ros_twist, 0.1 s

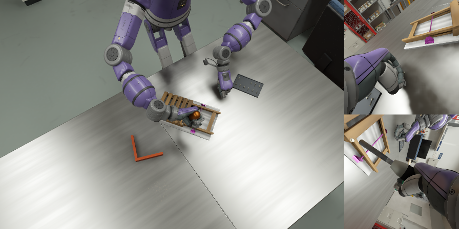R 608 -280 151, 87 23 -45, -28 96 -6, 0, tips 35 62 103, 20 36 70, 6 35 69, -9 32 64. L 454 -27 -5, 6 -5 -100, -96 28 -7, 0, tips 18 -41 104, 19 -54 106, 7 -45 64, -10 -42 57. Base. Camera 899 -590 1100, -39 22 -89, 55 84 -3

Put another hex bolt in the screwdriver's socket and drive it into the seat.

right_twist: {linear: {x: 0.000, y: 0.000, z: 0.000}, angular: {x: 0.00, y: 0.00, z: 0.00}}
right_gripper: {position: 0.000}
right_thumb: {thumb_x: 0.000, thumb_y: 0.000, thumb_z: 0.000}
right_index: {index_x: 0.000, index_y: 0.000, index_z: 0.000}
right_middle: {middle_x: 0.000, middle_y: 0.000, middle_z: 0.000}
right_ring: {ring_x: 0.000, ring_y: 0.000, ring_z: 0.000}
left_twist: {linear: {x: 0.002, y: -0.005, z: 0.030}, angular: {x: -0.01, y: 0.01, z: -0.03}}
left_gripper: {position: 0.000}
left_thumb: {thumb_x: 0.000, thumb_y: 0.000, thumb_z: 0.000}
left_index: {index_x: 0.000, index_y: 0.000, index_z: 0.000}
left_middle: {middle_x: 0.000, middle_y: 0.000, middle_z: 0.000}
left_ring: {ring_x: 0.000, ring_y: 0.000, ring_z: 0.000}
cmd_vel: {linear: {x: 0.000, y: 0.000}, angular: {z: 0.00}}
